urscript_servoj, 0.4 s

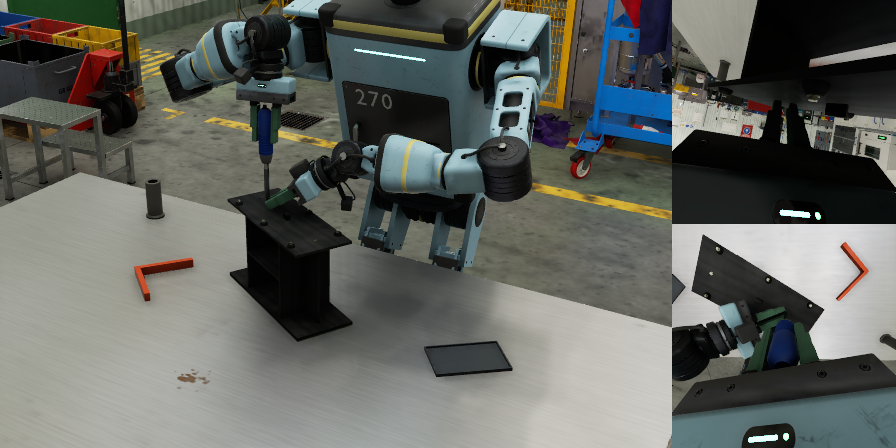R joints 93 32 -57 118 84 -115 66, 414 -137 350, 12 3 -99, 23 -97 0, 29. L joints 86 22 -93 111 46 -33 -152, 409 -123 205, 22 -80 -56, 96 26 0, 10. Torso joints 480. Base. Camera 1841 858 966, -78 -45 -42, -50 86 1
servoj([1.6258, 0.5580, -0.9938, 2.0547, 1.4726, -2.0148, 1.1528]) # right
rq_move(188) # right
servoj([1.5050, 0.3840, -1.6293, 1.9293, 0.8048, -0.5818, -2.6585]) # left
rq_move(233) # left
set_torso([0.480])
set_base([0.000, 0.000, 0.0000])

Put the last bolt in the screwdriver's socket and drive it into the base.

servoj([1.7621, 0.6575, -1.0848, 2.0999, 1.6007, -1.9306, 1.1727]) # right
rq_move(254) # right
servoj([1.5040, 0.3823, -1.6273, 1.9308, 0.8004, -0.5858, -2.6557]) # left
rq_move(232) # left
